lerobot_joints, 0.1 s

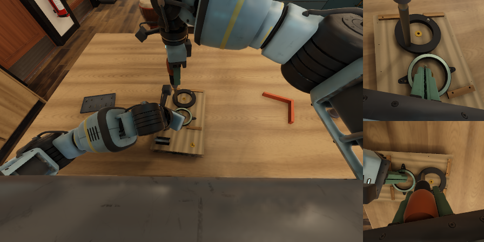R joints 125 4 -84 70 -89 98 -34, 554 25 179, 1 -1 -100, 98 18 0, 37. L joints 78 26 -68 124 25 -83 -130, 483 19 49, 57 -33 -75, -49 -87 0, 2. Torso joints 351. Base. Camera 198 3 476, 52 0 -86, 1 -100 0
{"right_j1.pos": 124.6, "right_j2.pos": 3.7, "right_j3.pos": -83.9, "right_j4.pos": 70.1, "right_j5.pos": -89.0, "right_j6.pos": 97.5, "right_j7.pos": -33.6, "right_grip.pos": 33, "left_j1.pos": 77.7, "left_j2.pos": 26.5, "left_j3.pos": -67.6, "left_j4.pos": 123.7, "left_j5.pos": 24.7, "left_j6.pos": -83.2, "left_j7.pos": -130.1, "left_grip.pos": 2, "t1.pos": 351.2, "forward.pos": 0.0, "left.pos": 0.0, "turn_left.pos": 0.0}

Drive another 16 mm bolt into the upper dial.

{"right_j1.pos": 123.7, "right_j2.pos": 4.8, "right_j3.pos": -84.2, "right_j4.pos": 70.5, "right_j5.pos": -89.3, "right_j6.pos": 96.9, "right_j7.pos": -34.1, "right_grip.pos": 25, "left_j1.pos": 77.5, "left_j2.pos": 26.0, "left_j3.pos": -68.2, "left_j4.pos": 122.1, "left_j5.pos": 25.0, "left_j6.pos": -83.1, "left_j7.pos": -130.4, "left_grip.pos": 0, "t1.pos": 350.4, "forward.pos": 0.0, "left.pos": 0.0, "turn_left.pos": 0.0}
